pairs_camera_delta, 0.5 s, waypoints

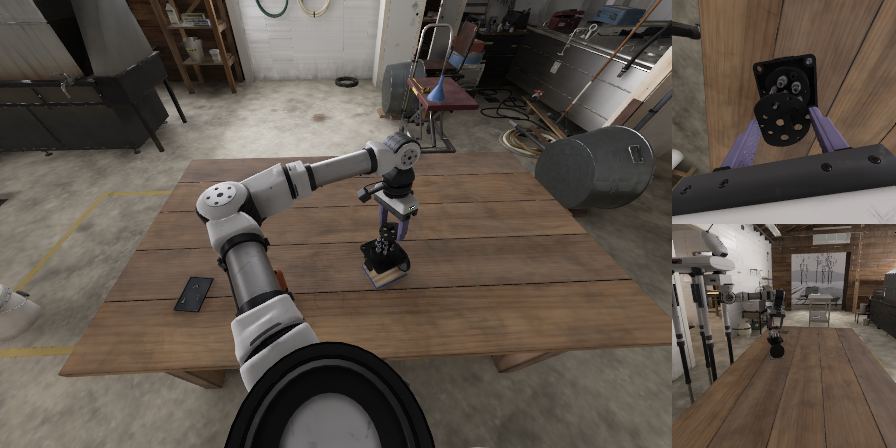R 153 12 659, 7 75 66, -50 -55 67, 63. Base. Camera 1479, 0 -67 -75

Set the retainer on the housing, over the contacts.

position x=-12 y=+20 z=+16 rotation rx=-0.3 ry=+2.8 rz=+3.1 grip=-10 | base forward=+0 left=+0 turn_left=+0.0
